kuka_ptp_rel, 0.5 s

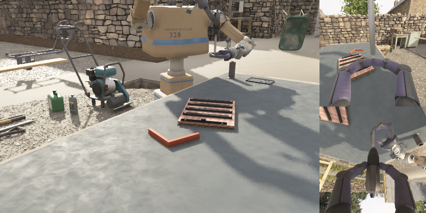R joints 128 12 -97 59 -68 35 1, 530 -47 1120, 27 53 -80, -89 46 0, 22, tips 0 -19 146, 0 20 145. L joints 56 23 -63 84 -14 11 145, 533 -46 957, 38 -92 0, -92 -38 0, 0, tips 0 8 129, 0 -5 130. Torso joints 407. Base. Camera 1783 -871 1196, -87 37 -33, 39 92 0

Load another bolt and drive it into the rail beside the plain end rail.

R: GRIP(7.1)
L: PTP_REL {A1 0.50, A2 0.11, A3 0.37, A4 0.56, A5 -0.51, A6 -0.55, A7 0.56}
